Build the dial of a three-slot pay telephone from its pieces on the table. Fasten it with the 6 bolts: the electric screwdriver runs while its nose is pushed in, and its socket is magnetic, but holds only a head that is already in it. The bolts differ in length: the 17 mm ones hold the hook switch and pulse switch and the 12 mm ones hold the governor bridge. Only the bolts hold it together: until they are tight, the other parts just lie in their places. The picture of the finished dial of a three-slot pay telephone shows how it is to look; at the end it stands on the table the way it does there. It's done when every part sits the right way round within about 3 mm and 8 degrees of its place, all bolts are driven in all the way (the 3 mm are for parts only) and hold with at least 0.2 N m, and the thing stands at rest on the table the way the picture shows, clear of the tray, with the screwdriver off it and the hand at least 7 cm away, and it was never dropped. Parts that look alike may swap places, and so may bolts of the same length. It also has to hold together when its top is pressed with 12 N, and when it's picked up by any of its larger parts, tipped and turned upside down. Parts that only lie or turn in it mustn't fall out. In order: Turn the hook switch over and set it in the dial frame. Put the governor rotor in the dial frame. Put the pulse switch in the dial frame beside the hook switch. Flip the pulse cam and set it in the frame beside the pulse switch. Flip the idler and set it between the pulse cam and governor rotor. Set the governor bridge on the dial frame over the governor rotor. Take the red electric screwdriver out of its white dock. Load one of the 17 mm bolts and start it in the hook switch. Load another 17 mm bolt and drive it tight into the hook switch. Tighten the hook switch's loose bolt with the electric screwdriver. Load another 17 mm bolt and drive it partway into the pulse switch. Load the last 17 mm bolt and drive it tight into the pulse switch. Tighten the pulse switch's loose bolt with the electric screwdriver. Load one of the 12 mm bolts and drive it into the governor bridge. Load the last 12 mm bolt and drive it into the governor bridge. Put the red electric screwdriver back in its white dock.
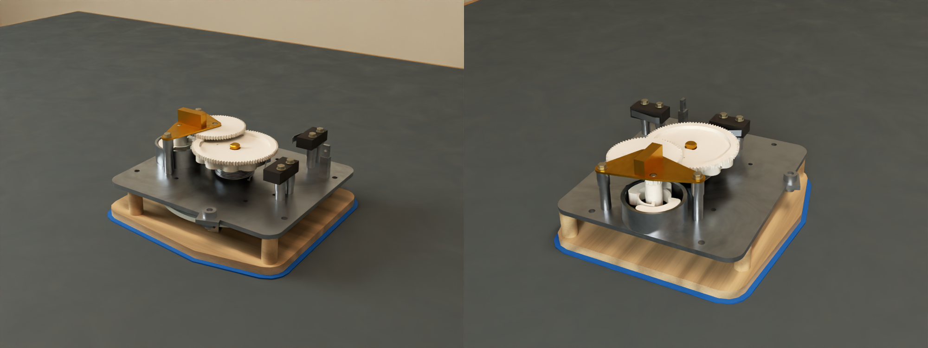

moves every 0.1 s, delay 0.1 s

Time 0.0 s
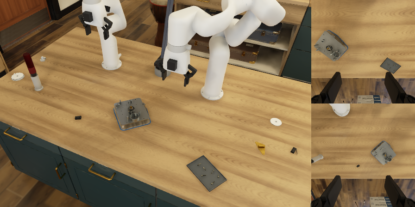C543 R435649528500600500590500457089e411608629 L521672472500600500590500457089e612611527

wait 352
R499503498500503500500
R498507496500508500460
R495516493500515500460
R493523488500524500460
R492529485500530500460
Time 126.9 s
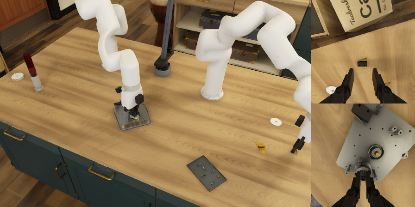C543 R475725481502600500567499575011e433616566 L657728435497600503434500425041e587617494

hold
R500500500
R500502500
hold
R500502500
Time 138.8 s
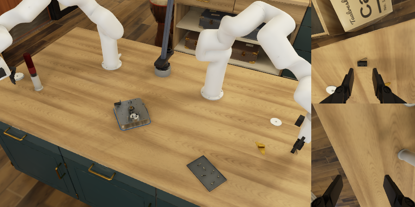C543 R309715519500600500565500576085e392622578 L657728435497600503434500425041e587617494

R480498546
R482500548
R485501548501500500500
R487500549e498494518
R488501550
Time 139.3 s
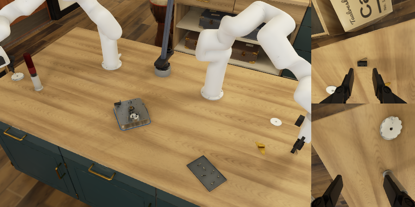C543 R299714544500600500565500576085e391619586 L657728435497600503434500425041e587617494

R490502549
R492502547
R493504545
R495508537500500500500
R498512523
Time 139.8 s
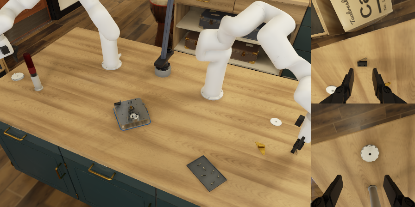C543 R293715571500600501565499576085e390617594 L657728435497600503434500425041e587617494

R499511511
R500507505
hold
hold
R500500500
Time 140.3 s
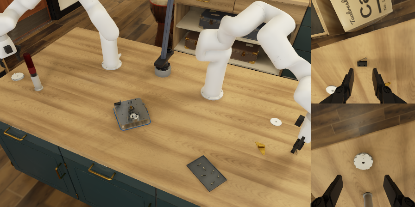C543 R293720578500600501565499576085e389617596 L657728435497600503434500425041e587617494

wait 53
L500503500
L500507500
L500513501499500499500
L501516501
L501519501499499499500
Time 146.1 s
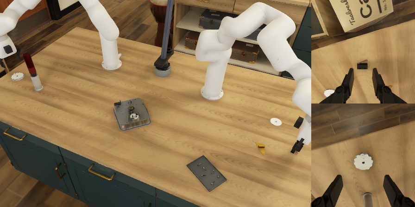C543 R293720578500600501565499576085e389617596 L657732435498600502434500425041e587618493

L501517500
L501513500499500499500
L500510501
L500506500
L500503500
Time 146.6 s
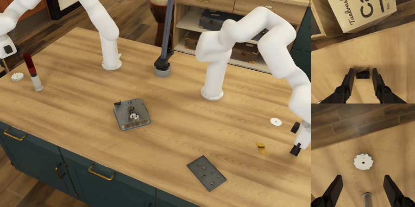C543 R293720578500600501565499576085e389617596 L657739436499600501434500425041e588621490

hold
hold
L500500500
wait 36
L500500500500500500472
hold
hold
hold
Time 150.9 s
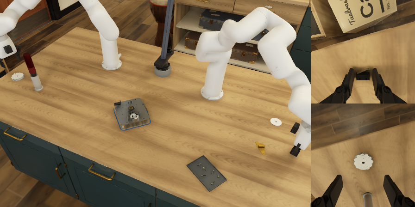C543 R293720578500600501565499576085e389617596 L657740435499600501434500425039e588621490

hold
hold
hold
hold
hold
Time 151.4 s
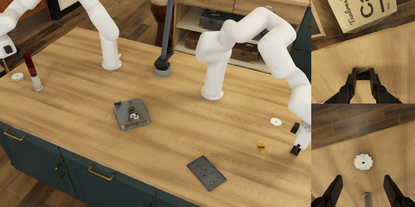C543 R293720578500600501565499576085e389617596 L657740435499600501434500425029e588621490

L500497500
L500493500
L499487499
L498480499
L492475497
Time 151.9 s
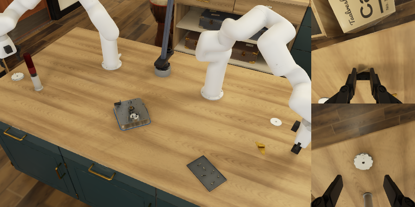C543 R293720578500600501565499576085e389617596 L657736435499600500434500425029e588620491

L482474495
L470476492
L463476490
L457476489
L456477490
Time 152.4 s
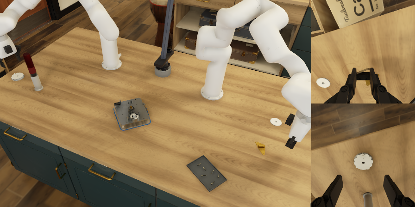C543 R293720578500600501565499576085e389617596 L643722431499600500434499425029e582612501

L455476490
L456476492
L456475494
L456475497
L455476499
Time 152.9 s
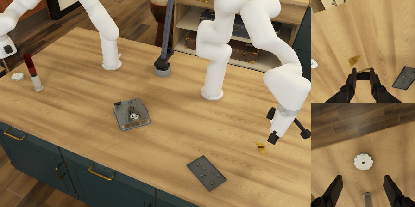C543 R293720578500600501565499576085e389617596 L619708427499600500434500425029e580606516

L453476499
L453480500
L454485501501501500500
L451491503501502500500
L450496504500503500500
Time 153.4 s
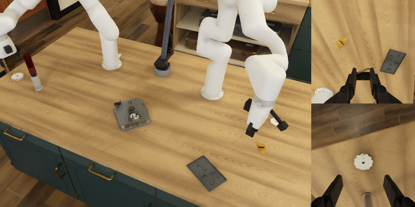C543 R293720578500600501565499576085e389617596 L593698428499600501433500426029e584603528

L450499505500503501500
L450500507500503501500
L449501510500503500500
L449500512500503500500
L452500515500503500500
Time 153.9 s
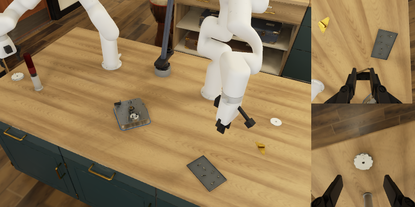C543 R293720578500600501565499576085e389617596 L565697432499600500429500429029e584603531

L453500518500503500500
L453500518500504500500
L453501518500505501500
L454502520500505500500
L454501521500505500500
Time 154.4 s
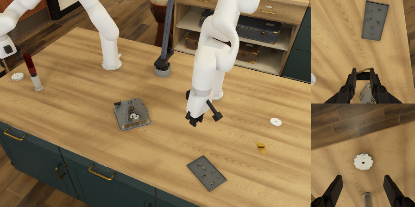C543 R293720578500600501565499576085e389617596 L539698442499600501424500435029e583603533

L452501524500506500500
L456500526500506500500
L456499529500506500500
L459499529500506500500
L459502531500506500500
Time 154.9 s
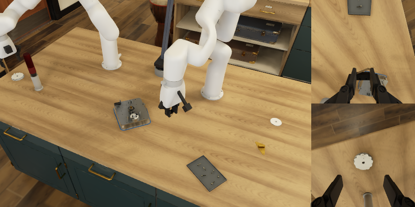C543 R293720578500600501565499576085e389617596 L515698456500600500418500443029e580603534

L461505531500506500500
L464509530500505500500
L465512529500505501500
L464515532500506501500
L466516532500505500500
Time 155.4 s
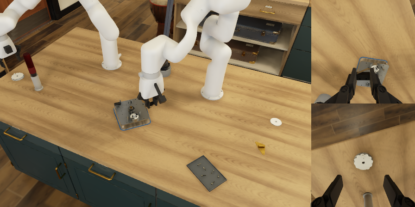C543 R293720578500600501565499576085e389617596 L494702473500600500412500453029e574603533

L467517535500505500500
L470516535500505500500
L472517536500506500500
L473518537500505501500
L476519537500505501500
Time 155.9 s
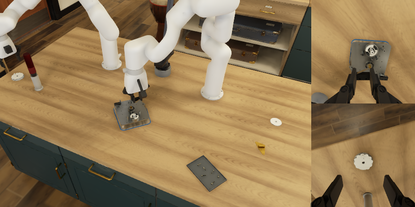C543 R293720578500600501565499576085e389617596 L477712493501600500408501462029e565604531

L480517533500504500500
L486518524500503500500e484504503
L492520515
L498516505
L500511502
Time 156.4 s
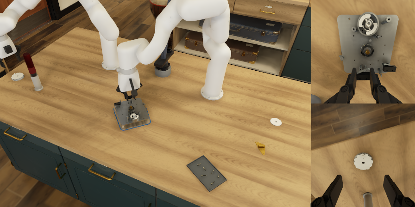C543 R293720578500600501565499576085e389617596 L469722506501600500406501467029e556607532

L499506501
hold
hold
hold
hold
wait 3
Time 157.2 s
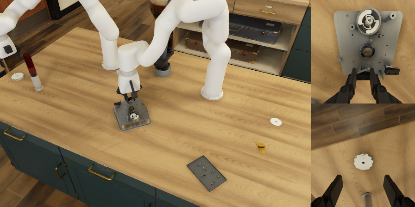C543 R293720578500600501565499576085e389617596 L469724506501600500406501467029e554607531

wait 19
L500501500
L501503500
L501504501
L500504501500500501500
hold
L500502500
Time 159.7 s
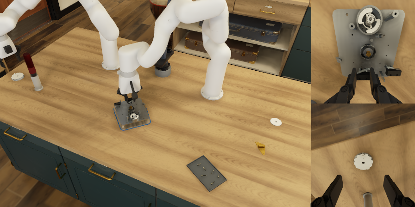C543 R293720578500600501565499576085e389617596 L469726507500600500406500467029e554608531

hold
hold
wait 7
L500501500
L500502500
L500502500
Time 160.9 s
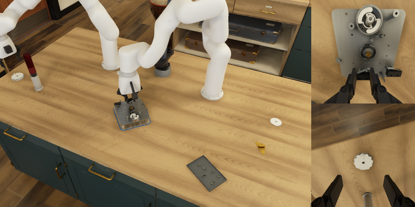C543 R293720578500600501565499576085e389617596 L469726507500600500406500467029e554608531

L500502500
hold
L500501500
L500501500
L500502500
L500500500
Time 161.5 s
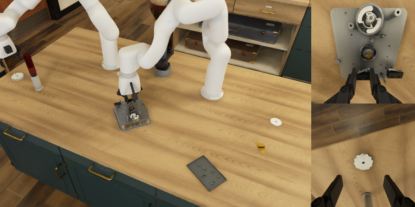C543 R293720578500600501565499576085e389617596 L469727507500600500406500467029e553608531

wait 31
L501501501
hold
hold
hold
L500501500
hold
hold
hold
hold
hold
hold
hold
hold
hold
hold
hold
hold
hold
hold
hold
L500500501
hold
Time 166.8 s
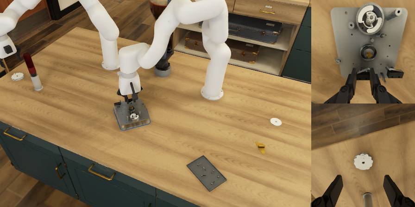C543 R293720578500600501565499576085e389617596 L469727507500600500406500467029e553608531

L499501501
hold
hold
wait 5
L500500500500500500514
L500500500500500500505
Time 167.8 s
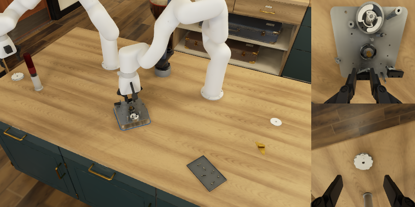C543 R293720578500600501565499576085e389617596 L469727507500600500406500467029e553608531

hold
L500500500
hold
hold
hold
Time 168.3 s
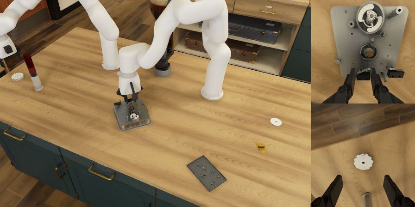C543 R293720578500600501565499576085e389617596 L469727507500600500406500467034e553608531

hold
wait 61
R500501500500498500500 L499498500
R500501500500495500500 L499495500
R501503500500491500500 L499489500
R501504500500487500500 L500485500
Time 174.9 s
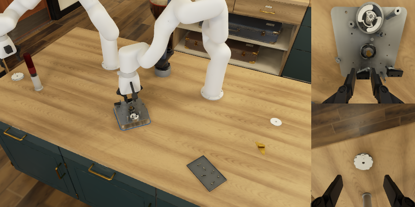C543 R293720578500600501562499578085e389617596 L468726507500600500406500467034e554608531

R501504499500484500500 L500480499
R500504499500483500500 L502477496
R500504500500483500500 L507476487
R500505501500483500500 L512478476
R501504499499482500500 L518480466
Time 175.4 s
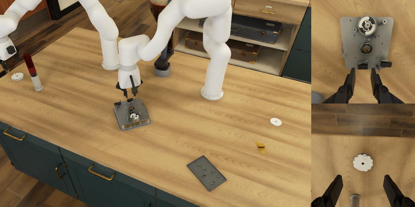C543 R293722578500600501537499593085e388618597 L470715505499600500406499467034e560605533

R501505500500483500500 L521480461
R500504501500484500500 L524483460
R501504499500483500500 L525484460
R501505500500483500500 L528483462
R500505500500484500500 L530482464
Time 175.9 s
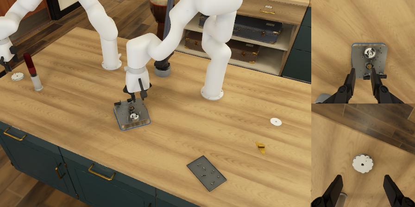C543 R293724577500600501504499600085e388618598 L481705484499600500406499467034e568604532

R500505500500483500500 L530482466
R500504499499483500500 L528485469
R500504500499483500500 L522489476
R500504501500483500500 L514493485
R500504499500484500500 L506497493
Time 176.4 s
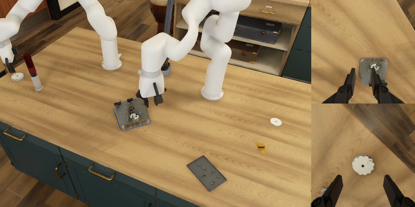C543 R293727577500600500471500596085e386619599 L497697467499600500406499467034e575603532

R500504498500483500500 L502499497500500499500
R499505501500483500500
R500505500500484500500 L500500500
R501505499500483500500
R501504500500483500500
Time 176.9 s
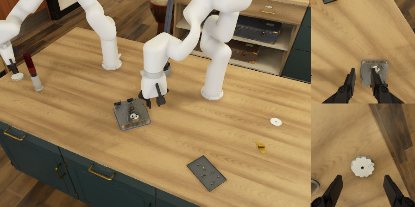C543 R293730577500600500442500582085e385620600 L498696465500600500406500467034e575603532

R500504502500484500500
R500504499500485500500
R501504499500488500500
R500502501500493500500
R500500500500497500500
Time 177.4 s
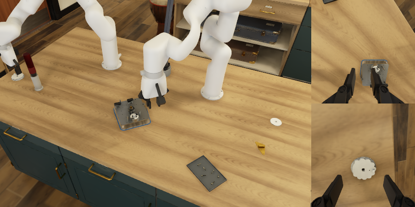C543 R294732577500600500421500562085e384620602 L498696465500600500406500467034e575603532

hold
hold
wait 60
R500501500
R500503500
R501506500
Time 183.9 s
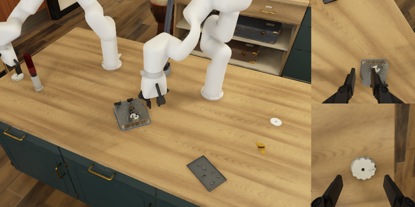C543 R294732577500600500420500559085e384620602 L498696465500600500406500467034e575603532

R502511500
R501516500
R500518500499500500500
R500515500
R500511501
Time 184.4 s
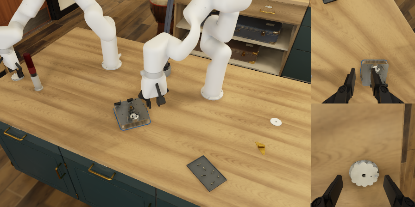C543 R294739577500600500420500559085e381623601 L498696465500600500406500467034e575603532

R501510500
R499506500
hold
hold
R500500500
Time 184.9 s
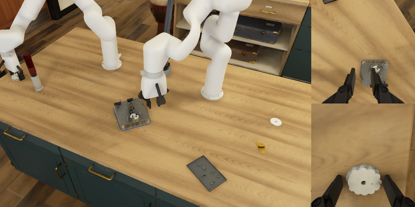C543 R294743577500600499420500559085e379625601 L498696465500600500406500467034e575603532

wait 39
R500500500500500500472
hold
hold
hold
hold
hold
